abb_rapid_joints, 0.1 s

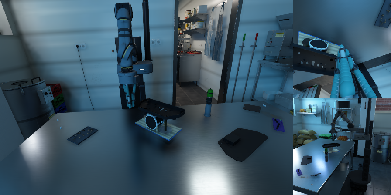R joints -9 9 36 119 -8 29 -27, 542 23 170, 0 0 -100, 34 -94 0, 15. Torso joints 830. Base. Camera 1293 96 512, -93 3 -37, 5 100 -5
MoveAbsJ [-9.0,9.0,35.5,119.2,-8.0,29.1,-26.7], vmax, fine, tool0;
g_MoveTo 14.8;
Set_torso [830.0];
Set_base [0.0,0.0,0.0];

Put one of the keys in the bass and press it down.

MoveAbsJ [-15.0,9.7,32.2,121.3,-8.1,31.2,-12.9], vmax, fine, tool0;
g_MoveTo 8.3;
